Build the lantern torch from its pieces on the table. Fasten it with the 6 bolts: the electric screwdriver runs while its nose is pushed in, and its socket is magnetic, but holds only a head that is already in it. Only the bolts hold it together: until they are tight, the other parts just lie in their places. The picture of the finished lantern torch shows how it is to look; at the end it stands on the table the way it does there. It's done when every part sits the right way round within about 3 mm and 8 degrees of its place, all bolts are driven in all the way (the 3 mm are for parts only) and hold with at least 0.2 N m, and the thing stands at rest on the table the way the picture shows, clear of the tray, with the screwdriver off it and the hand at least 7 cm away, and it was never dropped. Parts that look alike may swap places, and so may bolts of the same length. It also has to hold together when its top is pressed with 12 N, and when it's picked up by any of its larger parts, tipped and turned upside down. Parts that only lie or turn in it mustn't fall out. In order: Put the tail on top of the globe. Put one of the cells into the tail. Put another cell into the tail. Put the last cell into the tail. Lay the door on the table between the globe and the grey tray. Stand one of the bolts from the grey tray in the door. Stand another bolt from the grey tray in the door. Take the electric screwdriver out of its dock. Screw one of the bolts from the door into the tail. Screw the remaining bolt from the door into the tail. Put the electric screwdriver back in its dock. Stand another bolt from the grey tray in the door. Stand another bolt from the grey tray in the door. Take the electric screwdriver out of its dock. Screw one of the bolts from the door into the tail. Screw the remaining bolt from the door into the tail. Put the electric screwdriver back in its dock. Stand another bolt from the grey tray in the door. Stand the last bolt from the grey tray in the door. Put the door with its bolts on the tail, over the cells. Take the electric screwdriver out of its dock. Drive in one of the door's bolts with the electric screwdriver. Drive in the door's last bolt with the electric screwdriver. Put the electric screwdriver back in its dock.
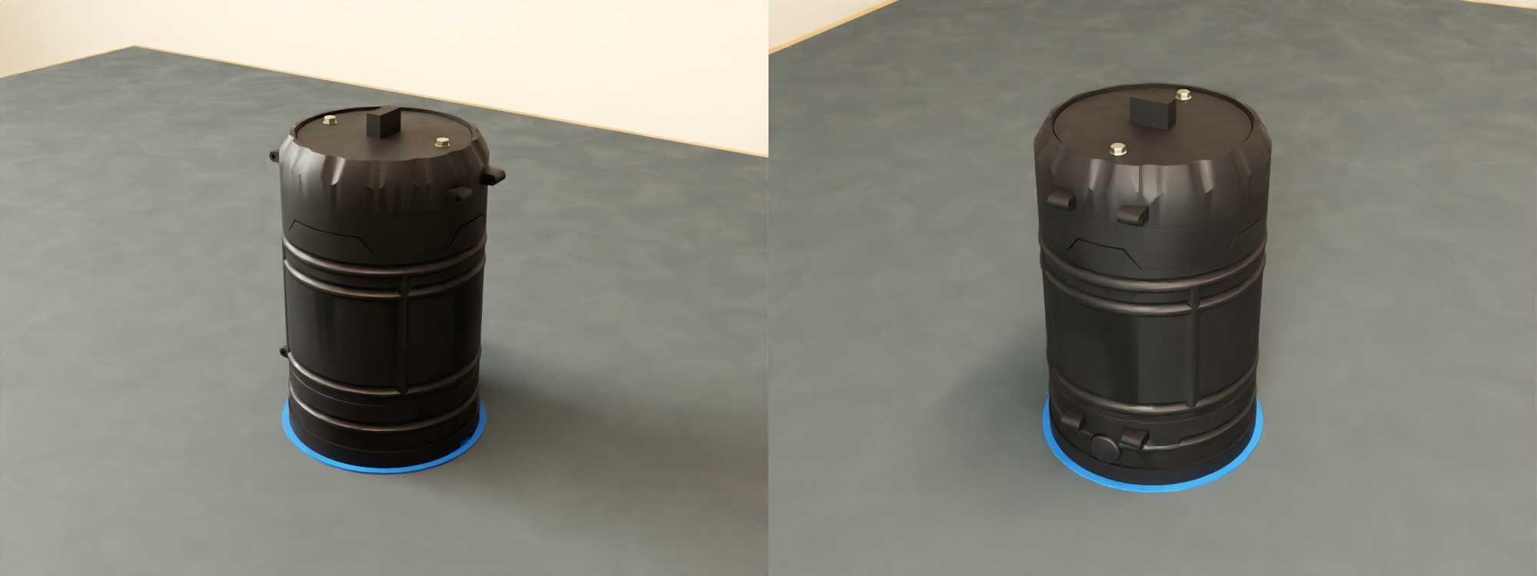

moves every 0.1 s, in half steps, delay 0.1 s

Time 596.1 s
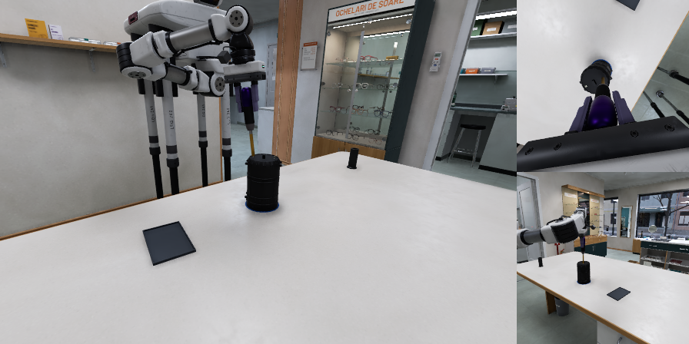C520 R495519434511599498406511533035e403485458

R516506494503500513500e533472490
R516506494502500512500e530464493
R515506495503500510500e526464496
R510504497
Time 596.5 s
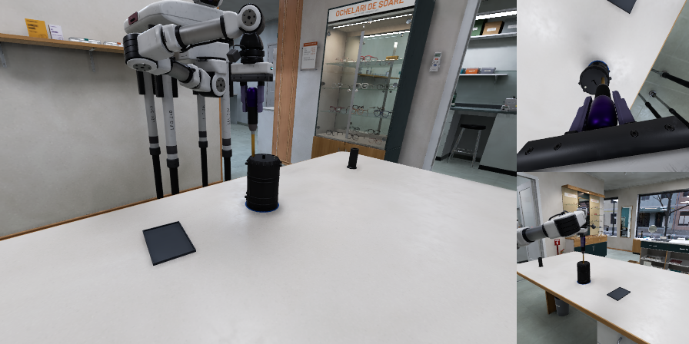C520 R498519433502600500406502533035e410479456

R506508498500500503500
hold
hold
hold
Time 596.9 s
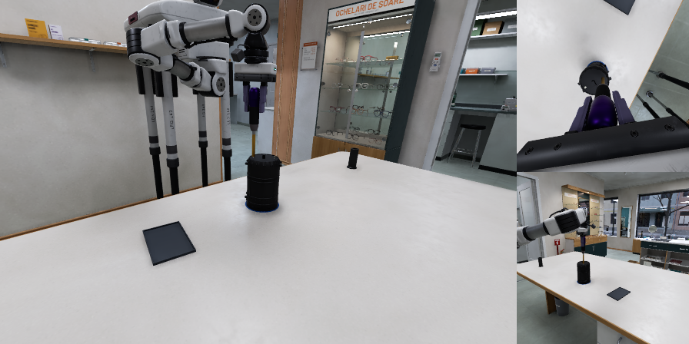C520 R499519433500600500406500533035e413476456

hold
hold
R502508499
hold
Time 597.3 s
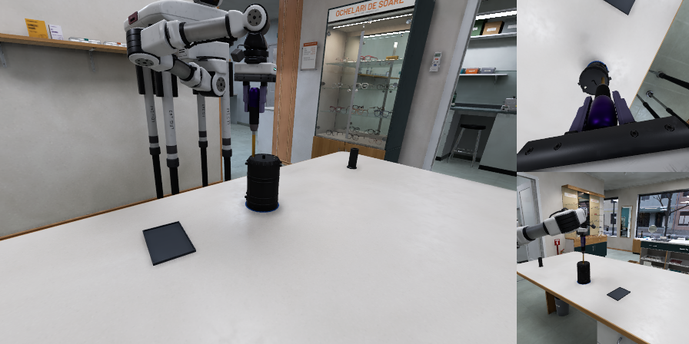C520 R499519433500600500406500533035e413476456

R502508499
R500508500
hold
hold
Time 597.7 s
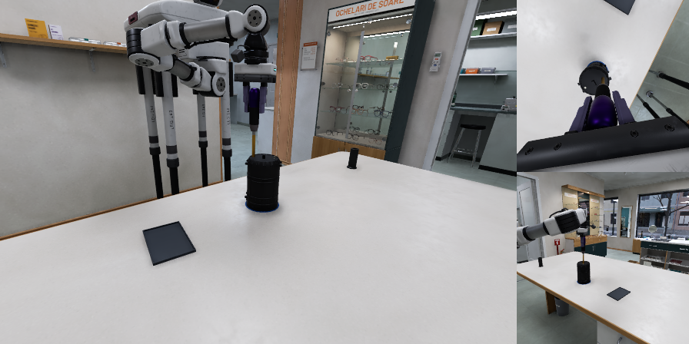C520 R499519433500600500406500533035e413476456

R502508499
hold
hold
hold
